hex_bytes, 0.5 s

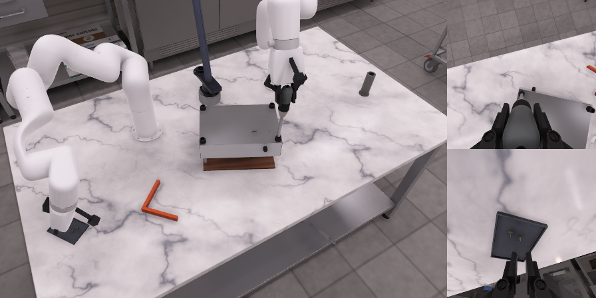R -512 991 556, -34 94 4, -12 -1 -99, 13. L 192 692 831, 9 94 -32, -97 0 -26, 36. Camera 1049, 0 75 66, 100 0 0

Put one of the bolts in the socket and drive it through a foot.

800800800800800800DA97EE7F082B800800800B48
